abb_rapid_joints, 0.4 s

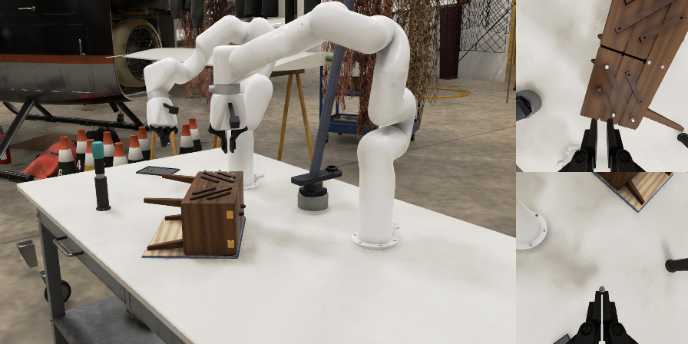R joints -19 -26 -34 148 9 70 34, 275 -496 176, 12 45 -89, 99 4 15, 2. L joints 72 -7 -13 121 -2 65 -52, 296 -39 247, 0 -1 -100, 93 -36 1, 12. Camera 1191 1366 635, -56 -78 -27, -81 58 -2
T_ROB_R: MoveAbsJ [-18.9,-26.3,-33.6,148.1,8.9,70.0,33.5], vmax, fine, tool0;
T_ROB_R: g_MoveTo 1.8;
T_ROB_L: MoveAbsJ [71.5,-7.1,-13.5,121.4,-1.9,65.3,-52.0], vmax, fine, tool0;
T_ROB_L: g_MoveTo 12.1;

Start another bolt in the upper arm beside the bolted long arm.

T_ROB_R: MoveAbsJ [-14.7,-25.7,-33.4,146.5,23.4,85.3,40.7], vmax, fine, tool0;
T_ROB_R: g_MoveTo 0.0;
T_ROB_L: MoveAbsJ [68.5,-3.4,-9.7,114.2,-0.5,69.2,-4.6], vmax, fine, tool0;
